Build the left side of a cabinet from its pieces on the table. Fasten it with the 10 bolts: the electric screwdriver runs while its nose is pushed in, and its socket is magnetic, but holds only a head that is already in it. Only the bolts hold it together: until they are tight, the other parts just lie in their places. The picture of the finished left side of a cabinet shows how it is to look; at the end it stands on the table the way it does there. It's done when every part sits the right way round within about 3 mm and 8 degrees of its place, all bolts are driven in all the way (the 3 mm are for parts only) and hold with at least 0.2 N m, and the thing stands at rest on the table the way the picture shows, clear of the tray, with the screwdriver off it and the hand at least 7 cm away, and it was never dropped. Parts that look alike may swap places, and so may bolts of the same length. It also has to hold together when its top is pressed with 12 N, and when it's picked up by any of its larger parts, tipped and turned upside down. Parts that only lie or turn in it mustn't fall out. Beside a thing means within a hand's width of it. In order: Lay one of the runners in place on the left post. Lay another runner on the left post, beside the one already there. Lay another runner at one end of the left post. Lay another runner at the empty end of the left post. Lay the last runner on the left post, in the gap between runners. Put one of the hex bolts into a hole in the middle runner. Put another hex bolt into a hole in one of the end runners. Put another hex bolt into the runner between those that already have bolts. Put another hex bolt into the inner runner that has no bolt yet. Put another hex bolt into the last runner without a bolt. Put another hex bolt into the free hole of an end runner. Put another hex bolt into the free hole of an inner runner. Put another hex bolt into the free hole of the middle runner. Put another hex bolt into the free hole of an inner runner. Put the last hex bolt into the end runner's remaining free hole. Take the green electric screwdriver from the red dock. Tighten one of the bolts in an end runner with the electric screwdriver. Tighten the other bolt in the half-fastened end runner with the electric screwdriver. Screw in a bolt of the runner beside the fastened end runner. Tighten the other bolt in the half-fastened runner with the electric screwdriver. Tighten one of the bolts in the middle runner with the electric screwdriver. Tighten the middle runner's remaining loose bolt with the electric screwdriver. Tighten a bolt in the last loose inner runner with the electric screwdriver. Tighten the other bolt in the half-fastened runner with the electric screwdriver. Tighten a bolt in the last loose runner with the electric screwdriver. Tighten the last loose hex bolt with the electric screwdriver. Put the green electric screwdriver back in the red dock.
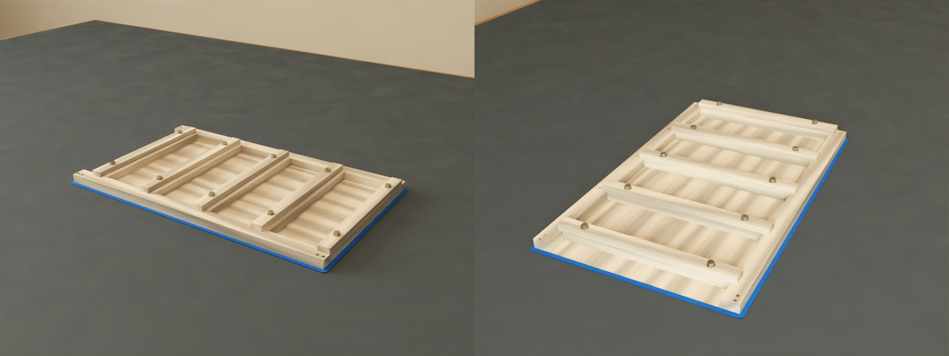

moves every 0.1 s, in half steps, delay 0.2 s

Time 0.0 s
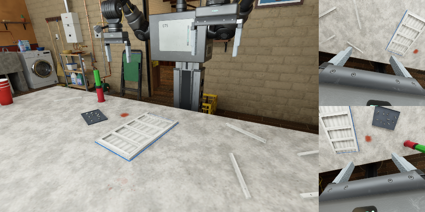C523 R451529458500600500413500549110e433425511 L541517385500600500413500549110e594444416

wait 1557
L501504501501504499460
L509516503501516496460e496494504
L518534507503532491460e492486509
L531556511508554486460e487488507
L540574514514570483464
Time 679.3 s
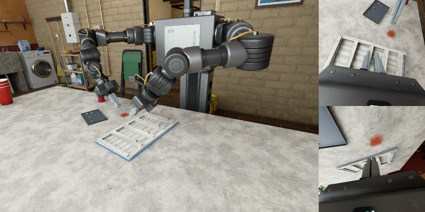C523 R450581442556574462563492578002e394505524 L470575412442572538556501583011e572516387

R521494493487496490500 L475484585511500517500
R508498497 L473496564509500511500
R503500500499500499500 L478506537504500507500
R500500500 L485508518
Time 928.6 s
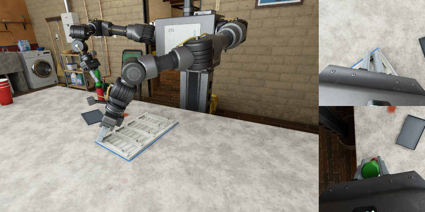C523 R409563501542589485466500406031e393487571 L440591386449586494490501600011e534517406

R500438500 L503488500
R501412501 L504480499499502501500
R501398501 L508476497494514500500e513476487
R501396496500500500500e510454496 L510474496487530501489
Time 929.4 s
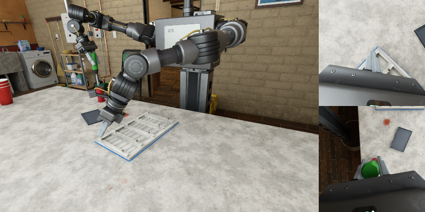C523 R409536499542589484465500406031e396476571 L442585385446584498515512598000e537512402

R532512397501514501500 L518502484459580513500
R532520394499516501500 L518502484458578517500
R535520391499516501500 L521502484456578519500
R536520389499516501500 L521504487455576520500
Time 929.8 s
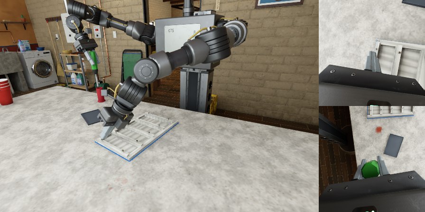C523 R415535482540590482457501410031e396469559 L446586382440580506560539570000e544510398

R535520388499516501500 L521500484452574520500
R532520388499516501500 L521504484453570521500
R533520389500516500500 L517508486461558520500
R536520387500516500500 L514516491468546519500
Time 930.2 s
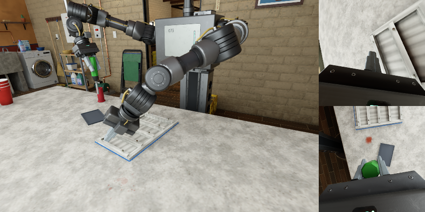C523 R421540460537590478448500415030e396469541 L450586379435575514576563516000e549509395

R538520385497516500500 L508524494480528511500
R536518387497516500500 L506526497490514504500
R536516384497516500500e540510399 L500520500
R536518384499516501500 L497510500
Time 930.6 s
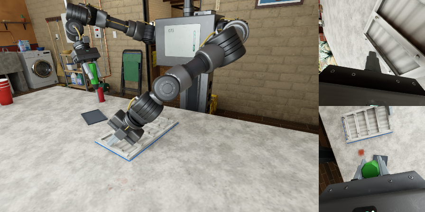C523 R428544437535590474439500420030e400472521 L452590377432571518569571483000e552511394

R535520385499516501500
R532522388497516500500
R530522387499516499500
R530520387499516499500
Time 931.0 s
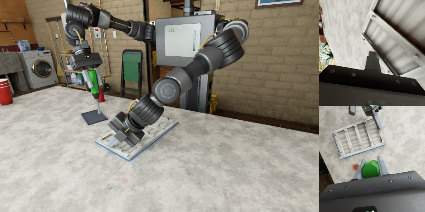C523 R436548415531590470431500427030e409474501 L452591377432571519568571481000e551513394

R530520390497516500500
R526518399497514500500
R519514424499512501500
R512508450499508501500
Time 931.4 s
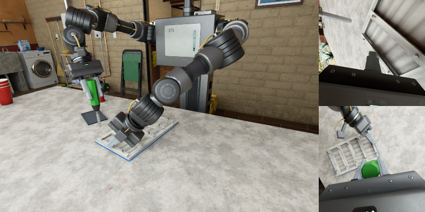C523 R442552393529589466424500435030e423480482 L452591377432571519568571481000e551513394

R504502476
hold
hold
hold
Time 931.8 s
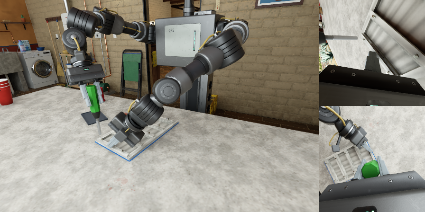C523 R444554384527589464421499438030e434484472 L452591377432571519568571481000e551513394

R499500499
hold
hold
hold
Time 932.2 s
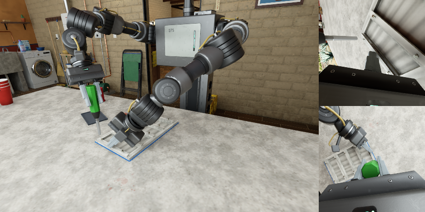C523 R444554384527589464421499438030e434484472 L452591377432571519568571481000e551513394

hold
hold
hold
hold
hold
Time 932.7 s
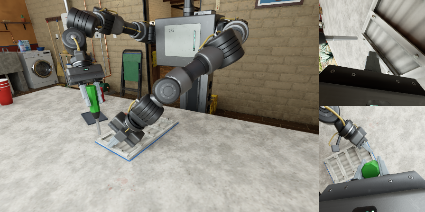C523 R444554384527589464421499438030e434484472 L452591377432571519568571481000e551513394

hold
hold
hold
hold
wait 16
